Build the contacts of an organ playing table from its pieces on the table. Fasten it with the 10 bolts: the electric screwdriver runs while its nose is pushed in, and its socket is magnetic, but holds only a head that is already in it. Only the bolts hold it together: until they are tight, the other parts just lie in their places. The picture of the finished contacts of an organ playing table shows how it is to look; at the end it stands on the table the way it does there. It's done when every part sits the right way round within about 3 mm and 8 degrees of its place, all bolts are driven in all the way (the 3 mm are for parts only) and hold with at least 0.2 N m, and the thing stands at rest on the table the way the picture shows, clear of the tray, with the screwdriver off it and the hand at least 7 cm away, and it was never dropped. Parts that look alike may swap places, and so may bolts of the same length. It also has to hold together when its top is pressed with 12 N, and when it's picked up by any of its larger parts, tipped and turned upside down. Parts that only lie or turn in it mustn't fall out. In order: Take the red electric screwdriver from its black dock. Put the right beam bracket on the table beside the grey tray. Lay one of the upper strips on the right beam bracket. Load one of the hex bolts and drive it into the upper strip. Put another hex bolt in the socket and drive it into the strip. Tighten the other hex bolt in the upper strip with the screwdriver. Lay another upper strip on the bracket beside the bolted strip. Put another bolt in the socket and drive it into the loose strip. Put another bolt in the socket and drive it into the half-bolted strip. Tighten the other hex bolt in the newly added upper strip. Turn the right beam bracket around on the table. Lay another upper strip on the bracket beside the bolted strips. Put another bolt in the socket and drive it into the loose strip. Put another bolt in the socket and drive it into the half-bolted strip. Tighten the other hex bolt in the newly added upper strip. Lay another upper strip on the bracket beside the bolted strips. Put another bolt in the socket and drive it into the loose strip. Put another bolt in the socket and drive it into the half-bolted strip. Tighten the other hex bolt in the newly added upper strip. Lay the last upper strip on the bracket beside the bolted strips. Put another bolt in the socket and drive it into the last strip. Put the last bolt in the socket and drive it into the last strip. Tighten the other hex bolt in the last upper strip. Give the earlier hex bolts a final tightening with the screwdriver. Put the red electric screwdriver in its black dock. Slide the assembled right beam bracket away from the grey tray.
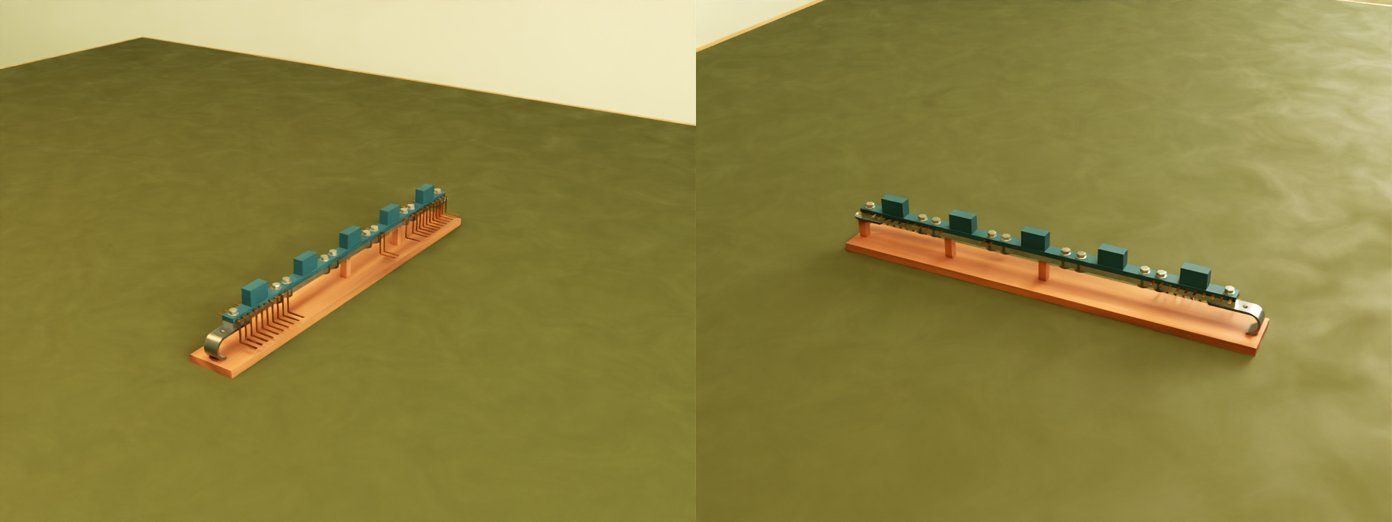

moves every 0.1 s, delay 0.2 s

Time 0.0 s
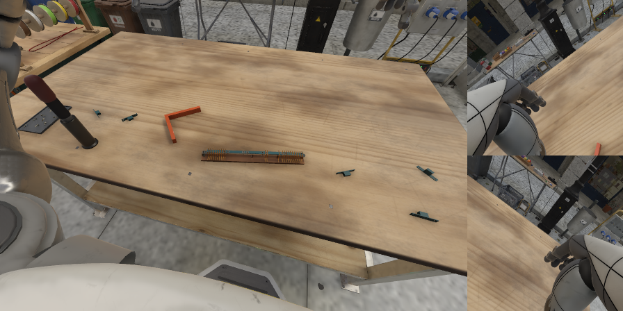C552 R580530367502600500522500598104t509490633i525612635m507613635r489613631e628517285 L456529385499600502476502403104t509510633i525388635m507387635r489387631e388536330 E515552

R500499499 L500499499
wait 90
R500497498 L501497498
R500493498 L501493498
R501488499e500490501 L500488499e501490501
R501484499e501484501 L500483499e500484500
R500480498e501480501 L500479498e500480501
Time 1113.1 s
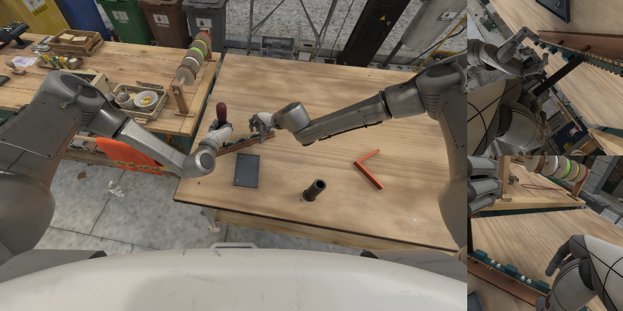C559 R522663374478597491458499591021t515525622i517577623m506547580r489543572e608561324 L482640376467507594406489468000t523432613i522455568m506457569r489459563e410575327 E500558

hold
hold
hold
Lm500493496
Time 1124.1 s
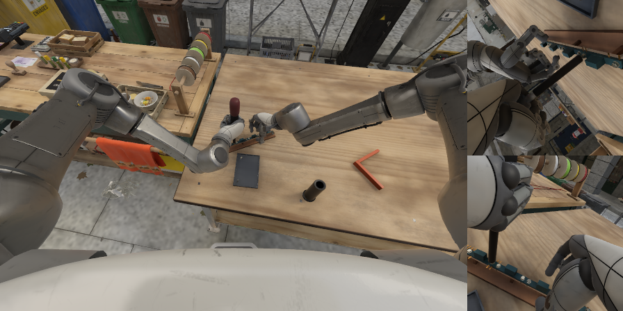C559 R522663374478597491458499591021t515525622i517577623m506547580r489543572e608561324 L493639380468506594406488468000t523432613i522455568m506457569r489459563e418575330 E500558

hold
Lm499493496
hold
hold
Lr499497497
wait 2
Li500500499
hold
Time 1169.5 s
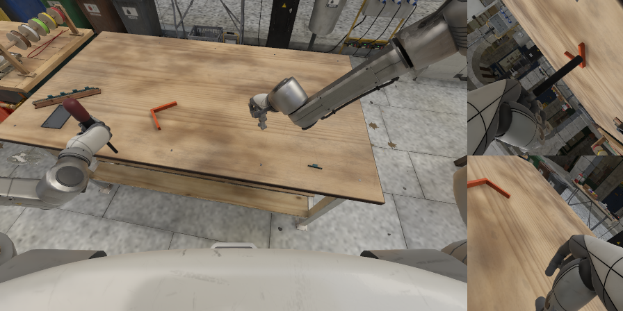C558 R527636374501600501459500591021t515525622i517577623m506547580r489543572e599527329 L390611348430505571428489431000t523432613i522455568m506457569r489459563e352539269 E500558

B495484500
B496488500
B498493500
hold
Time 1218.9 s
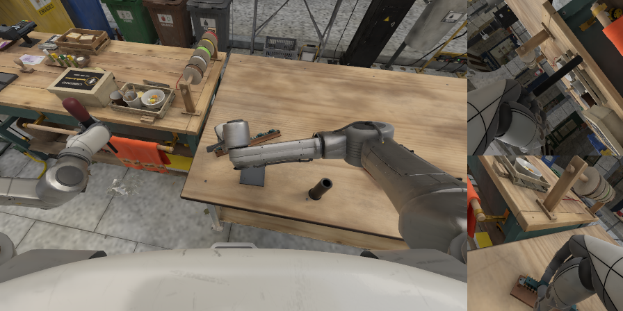C558 R490661359501600501463499593000t518541622i519561624m507548570r489545562e586598317 L387612348431506572428489431000t523432613i522455568m506457569r489459563e350540268 E500558

R500502499500501500500t498505498
R500502499t498506498
R501501499t498506498
R501501499t498506498
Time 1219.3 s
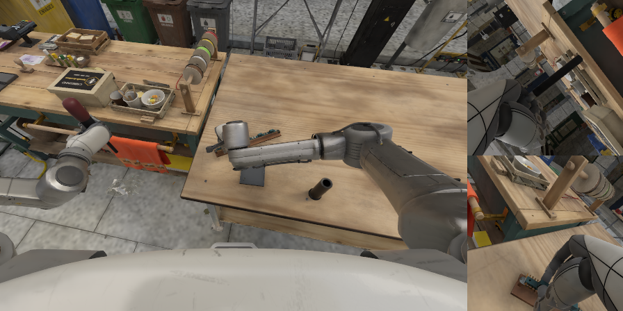C558 R490662359502600501465500594000t518541622i519561624m507548570r489545562e585599317 L387612348431506572428489431000t523432613i522455568m506457569r489459563e350540268 E500558

Rt498505498
Rt498506498 Lr500496496
Rt498506498
Rt498506498
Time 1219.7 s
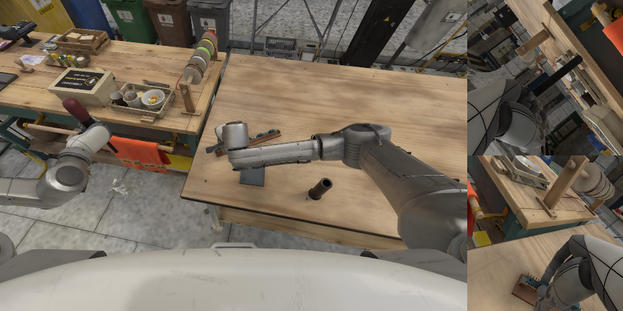C558 R490662360502600501465500594000t518541622i520561624m507548570r489545562e585599317 L387612348431505572428489431000t523432613i522455568m506457569r489459563e350540268 E500558

R502500500t498505498
Rt498506498
Rt498506498
Rt498506498 Li499499493m500493488r500496485
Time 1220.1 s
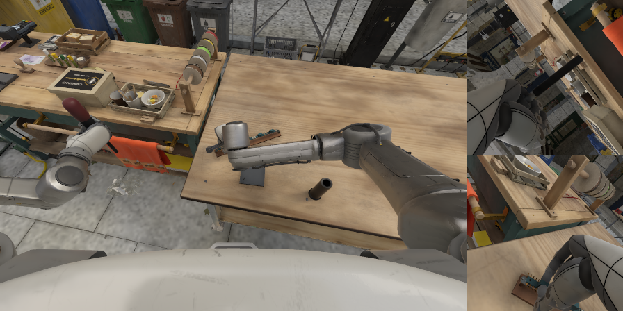C558 R490662360501600501465500594000t518541622i520561624m507548570r489545562e585599316 L387612348431506572428489431000t523432613i522455568m506457569r490459563e350541268 E500558

Rt498506498 Lt501496497m500498493r499497490
Rt498506498 Lt502492494m500498494r499498494
Rt498506498 Lt501496497m500499493r500499486
Rt498506498 Li500500497m500499496r500500496
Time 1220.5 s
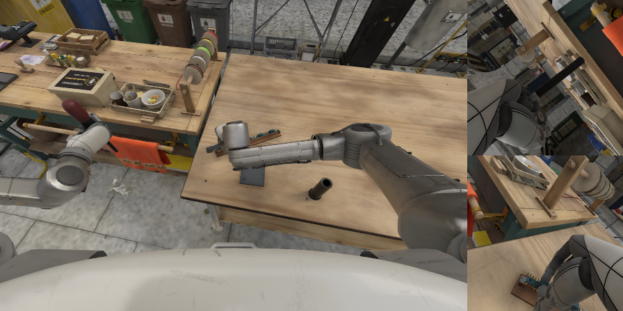C558 R490662360502600501465500594000t518541622i520561624m507548570r489545562e585599317 L386613348430506571429488431000t523434614i523454577m506457578r489460576e350541269 E500558

Rt498506498 Lt502492494i500499494r500499491
Rt498506498 Li499500496m500496492r500496490
Rt498506498 Lt502492494m500498495r500497492
Rt498506498 Li499498495r500499493
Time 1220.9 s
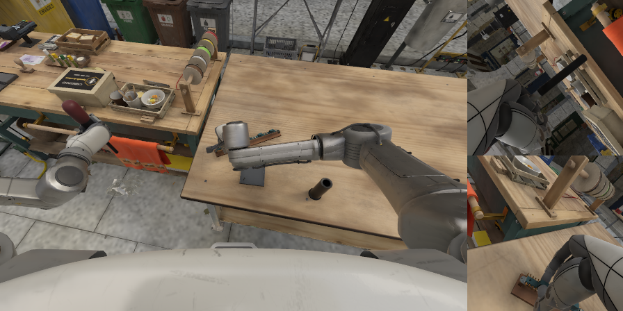C558 R490662360502600501465500594000t518541622i520561624m507548570r489545562e585599316 L387612348431506572428489432000t522436616i524455573m506460575r489463573e350540268 E500558

Rt499506498 Lm500499497r500497494
Rt499506498 Li497500494m501496495r500495490
Rt499506498 Lt501496497i499500497m500498498r500497495
Rt499506498 Lt501496497i499500496r500497495
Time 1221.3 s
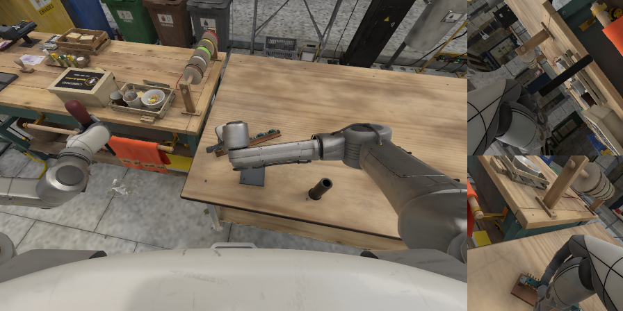C558 R490662360502600501465500594000t518541622i520560624m507548570r489545562e585599316 L387612348430506572428489431000t523433614i523454572m506460572r489462568e350540269 E500558

Rt499506498 Lm501495495r501496491
Rt499506498 Lt501494495i499500497m501496496r500496494
Rt499506498 Lt503489492i498498496m502492494r500493491
Rt499506498 Lt501496497i499499497r500496493
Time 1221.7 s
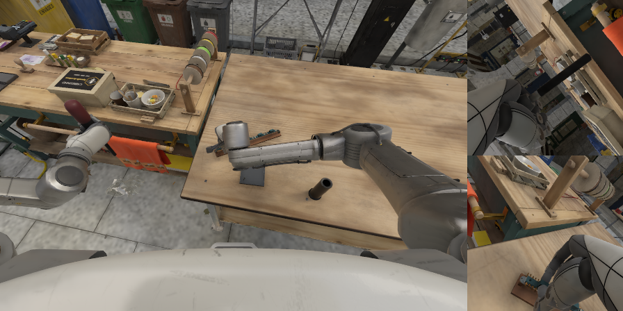C558 R490662360502600501465500594000t518541622i520561624m507548570r489545562e585599316 L387612348431506572428489431000t521440619i524456572m504464574r489466571e350540268 E500558

Rt499506498 Lr500495493
Rt499506498 Lt502490492m501496495r501497493
Rt499506498 Li498499495r500494491
Rt499506498 Li499499497r500497495
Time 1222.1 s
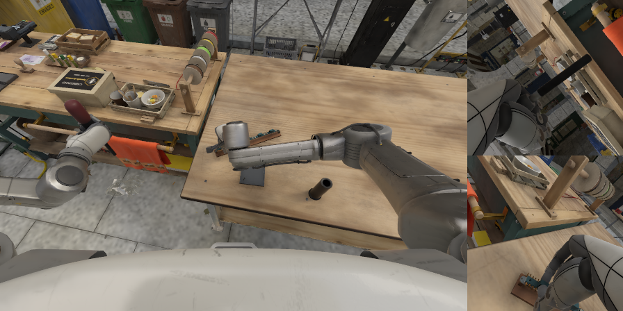C558 R490662360502600501465500594000t518541622i520561624m507548570r489545562e585599316 L387612348431506572428489431000t522439618i524456573m505463575r489465571e350540269 E500558

Rt499506498 Li498498495
Rt499506498 Li498498496m500496496r500495493
Rt499506498 Li499499498r500497496
Rt499506498 Lt501497498m500498498
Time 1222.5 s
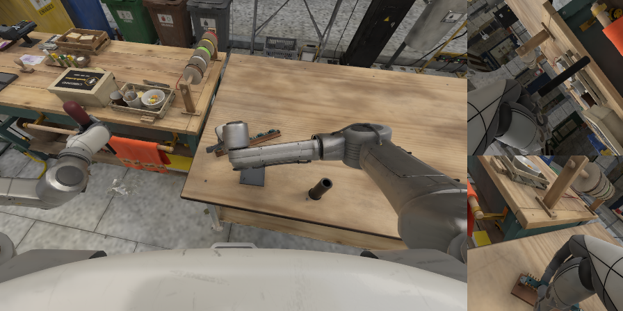C558 R490662360502600501465500594000t518541622i520561624m507548570r489545562e585599316 L387612348431506572428489431000t523434614i523456570m506460571r489462567e350540269 E500558

Rt499506498 Lt501496497m500496497r500499497
Rt499506498 Lt501496497i499499497r500494494
Rt499506498 Li499499496m501497498
Rt499506498 Lt501496497i499499497m501497499r500498498
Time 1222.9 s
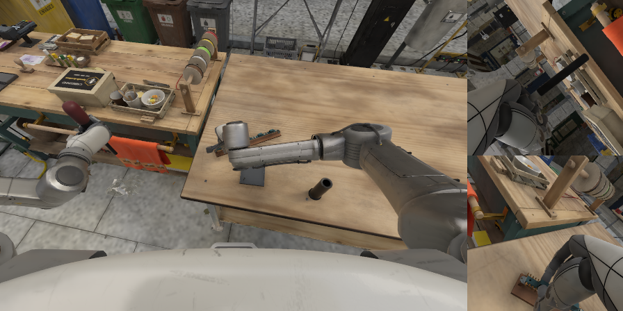C558 R490662360502600501465500594000t518541622i520561624m507548570r489545562e585599316 L387612348431505572428489431000t522438617i523456572m505462573r489464569e350541269 E500558

Rt499506498 Lt502489492i499499495m501494495r500494493
Rt499506498 Lt502492495i499499496r500496493
Rt499506498 Lt501496497i499499497m500496496r500496495
Rt499506498 Lt502492494i499498497m500495497r500495496
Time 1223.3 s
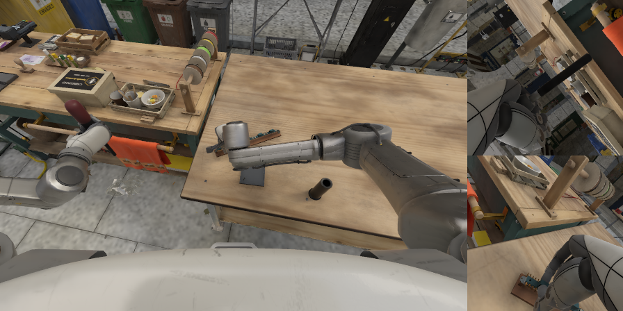C558 R490662360502600501465500594000t518541622i520561624m507548570r489545562e585599316 L387612348431506572428489431000t523434614i522455570m506459572r490462567e350541269 E500558

Rt499506498 Lt501495497i499498497m500495496r500497495
Rt499506498 Lt502491494
R501500499t499506498 Lr500496496
Rt499506498
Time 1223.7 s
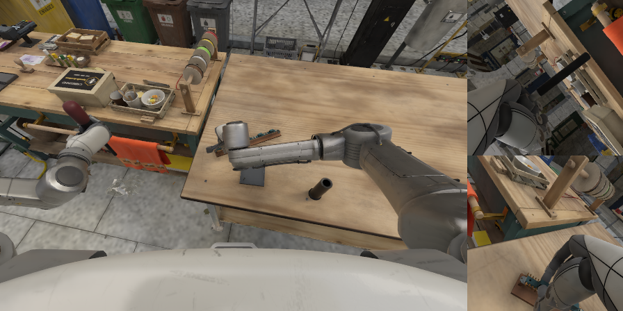C558 R490662360502600501465500594000t518541622i520561624m507548570r489545562e585599316 L387612348431505572428489431000t522436616i523456569m506459571r490464568e350541269 E500558

Rt499506498 Lt501496497i499498498r500497497
Rt499506498
Rt499504499i500496499 Lt502493495m501497498r499494495
Rt500501500i500499500 Li498499496r500495491
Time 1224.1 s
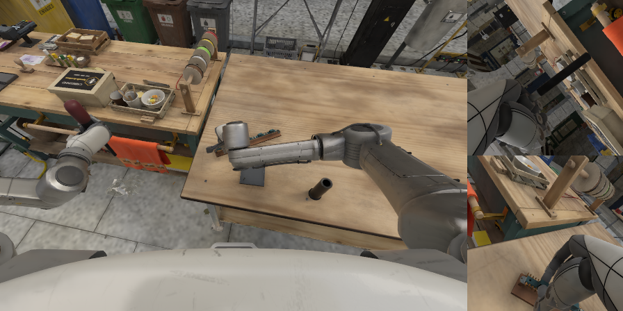C558 R490662360502600501465500594000t518541622i520561624m507548570r489545562e585599316 L387612348431505572428489431000t523435615i523455569m505459571r490464567e350541269 E500558

Rt500499500i500501500 Lt502492494i499499497m500499496r500496494
Lt501496497i500500497m500498497r500496495
Rt500499500i500501500 Lr500496494
Rt500499500i500501500 Li500500496
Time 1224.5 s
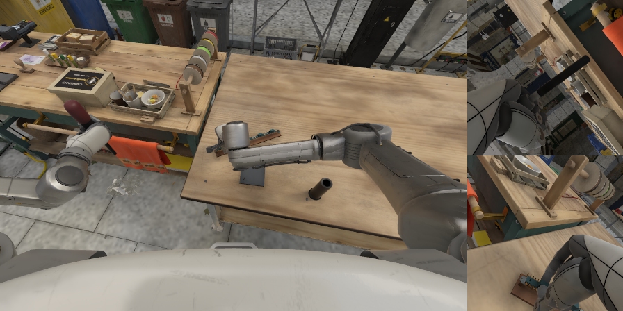C558 R490662360502600501465500594000t518540623i519561624m507548570r489545562e585599316 L387612348431506572428489431000t523433614i522454570m506458571r489462567e350541269 E500558

Rt500499500 Lm500497496r500495494
Rt499495500i499505500 Li500500496r500495494
Rm500499505r500499504 Li500500495r499494494
Rm500500507r500499506 Lm500496496r499494493
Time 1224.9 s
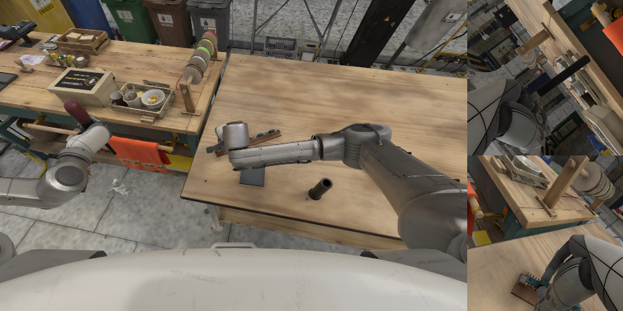C558 R490663360502600501465500594000t518539622i519563624m507548570r489545562e585599316 L387612348431505572428489431000t523433614i522455570m506458571r490462566e350540268 E500558

Rm500499508r500499506
Rr500499505 Lt501496497i499499495r499493493
Rm499500503 Lm500495496
R501497499r500500502
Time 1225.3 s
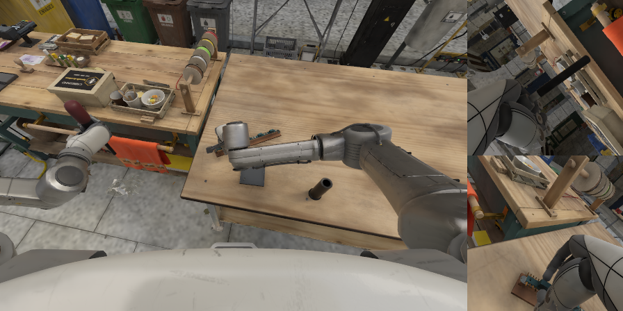C558 R490663360502600501465500594007t517535622i518567624m507547577r489544568e585599316 L387612348431505572428489431000t523434614i522455570m506458570r489462565e350540268 E500558

R501494499r500500501 Li500499494m500495495r500492493
R501491499m500500501
R501488499 Lm500494495
R501487499 Lr499491493
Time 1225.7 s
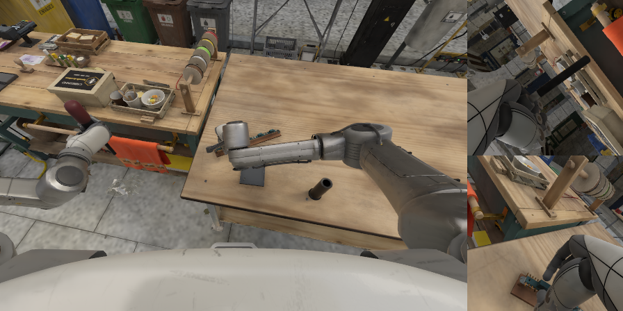C558 R490662360502600501465500594007t517534623i518568624m506547579r489544571e586599317 L387612348431505572428489431000t523434614i522455570m506458570r489461565e350540268 E500558

R501489499 Lr499492494
R501494499e500494503 Lm500493496
hold
Lr499492495
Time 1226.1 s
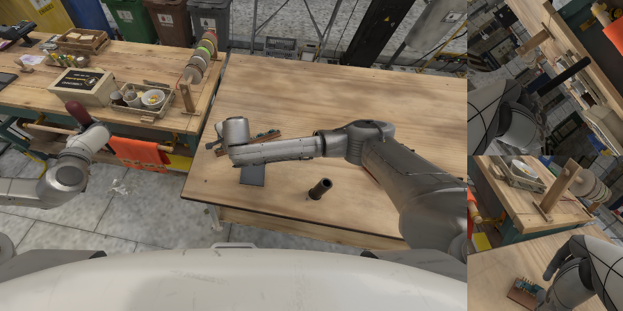C558 R490657360501600501465500594007t517534623i518568624m507547580r490543571e586597318 L387612348431505572428489431000t523434614i522455569m506458569r490461564e350540268 E500558

R501499499
hold
hold
Lm500492496
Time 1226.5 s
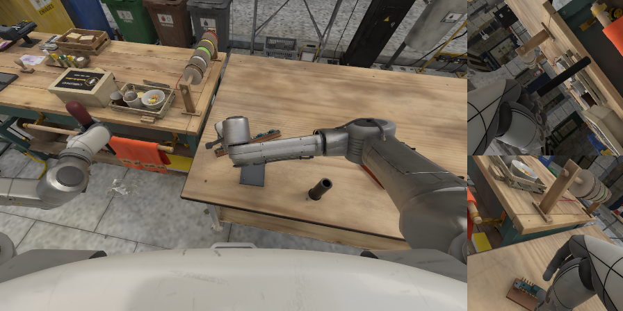C558 R490657360502600501465500594007t517534623i518568624m507547580r490543571e586596318 L387613348431505572428489431000t523434614i522455569m506457569r489461564e350541269 E500558

hold
hold
hold
Lm500492495
Li500500494
hold
Lr500492494
Lm501492495
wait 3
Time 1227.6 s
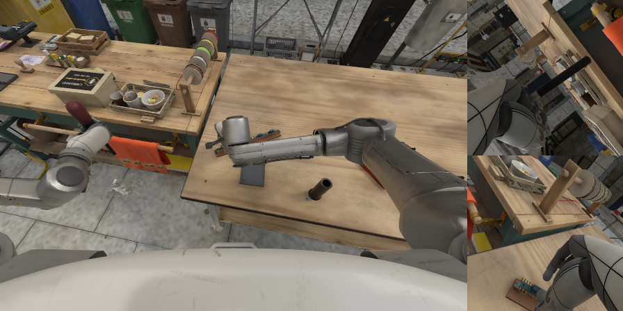C558 R490657360502600501465500594007t517534623i518568624m507547580r490543571e586596318 L387613348431505572428489431000t523434614i522455568m506457569r490461564e350541269 E500558

hold
hold
hold
Lm500492496r499492495
hold
Li500499495
hold
hold
Lm499492495
hold
hold
hold
Lr499492494
hold
hold
Lm501492496
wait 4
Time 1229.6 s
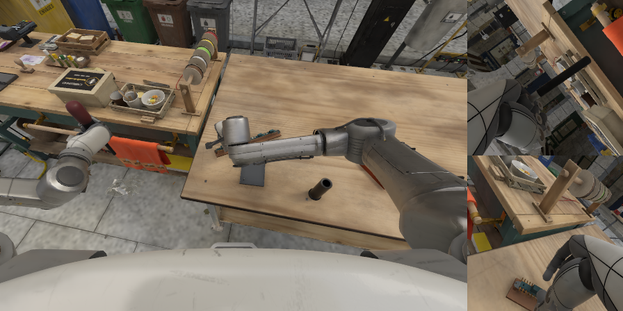C558 R490657360502600501465500594007t517534623i518568624m507547580r490543571e586596318 L387613348431505572428489431000t523434614i523455569m506457570r489461564e350541269 E500558

Li501500496
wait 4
Li500500496m500492495
hold
Li499500496e499504497
Re499500500 Le497508491
Le497510489
Re500504502 Le496511487
Le497509488
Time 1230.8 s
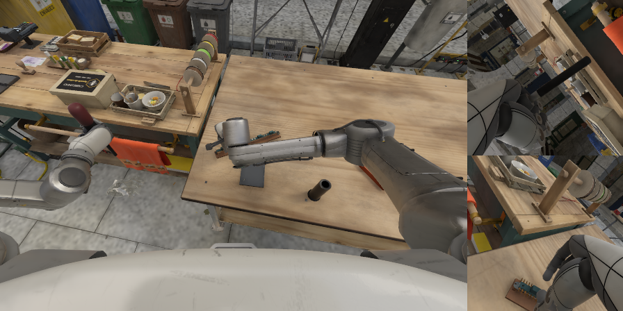C559 R490659359502600501466500594007t517534623i518568624m507547580r490543571e586598316 L387615348431505572428489432000t523434614i522455569m506457569r489461564e349544267 E500558

Le497511488
Re499500502 Le497509488
Le498511490
hold
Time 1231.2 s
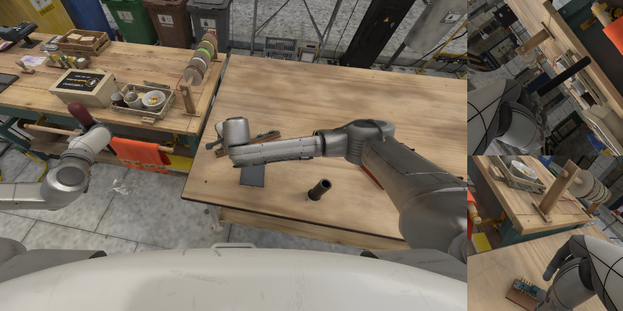C559 R490658359501600501466500594007t517534623i518568624m507547580r490543571e586597316 L387614348431506572428489432000t523434614i522455569m506457569r489461564e347548262 E500558

hold
hold
Lm499492495
hold
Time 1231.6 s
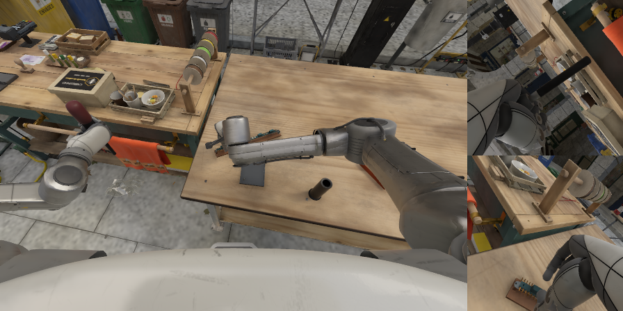C558 R490657360502600501465500594007t517534623i518568624m507547580r490543571e586596318 L387613348431505572428489431000t523434614i522455569m506457569r489461564e347549259 E500558

hold
hold
Lr500492494
Lm501492496
Li500499495
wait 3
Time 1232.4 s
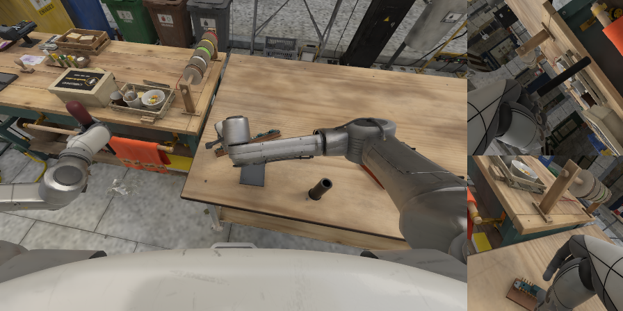C558 R490657360502600501465500594007t517534623i518568624m507547580r490543571e586596318 L387613348431505572428489431000t523434614i522455569m506457569r490461564e347549259 E500558

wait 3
R503499498t500503500i500497500 L502497499
R510499496500498500500t500503499i500496498 L505493499m500492495r499492494
R520499494500496500500t501506498i501494497m500500497r500500497 L509488498
R534499492500493501500t501505498i501494497 L519484498
R546500490500490501500t500504499m500500496r500500497e547486486 L527484499499501498500
